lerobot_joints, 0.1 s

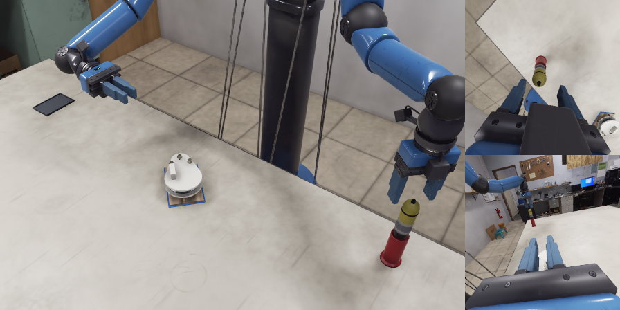R joints 13 24 43 79 -99 65, 527 -93 247, 0 99 -11, 100 0 0, 19. L joints 49 22 76 0 -99 -4, 401 586 214, 0 -1 -100, 71 -71 1, 66. Torso joints 845. Base. Camera 1096 659 818, -61 -46 -65, -60 80 0
{"right_j1.pos": 12.7, "right_j2.pos": 23.6, "right_j3.pos": 43.1, "right_j4.pos": 78.9, "right_j5.pos": -98.7, "right_j6.pos": 65.0, "right_grip.pos": 21, "left_j1.pos": 49.2, "left_j2.pos": 22.3, "left_j3.pos": 76.2, "left_j4.pos": 0.4, "left_j5.pos": -98.7, "left_j6.pos": -4.2, "left_grip.pos": 70, "t1.pos": 845.0, "forward.pos": 0.0, "left.pos": 0.0, "turn_left.pos": 0.0}

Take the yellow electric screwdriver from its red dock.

{"right_j1.pos": 12.7, "right_j2.pos": 23.7, "right_j3.pos": 42.9, "right_j4.pos": 78.8, "right_j5.pos": -98.7, "right_j6.pos": 64.9, "right_grip.pos": 21, "left_j1.pos": 49.6, "left_j2.pos": 22.9, "left_j3.pos": 72.5, "left_j4.pos": 0.2, "left_j5.pos": -95.4, "left_j6.pos": -4.6, "left_grip.pos": 70, "t1.pos": 845.0, "forward.pos": 0.0, "left.pos": -0.1, "turn_left.pos": 0.0}
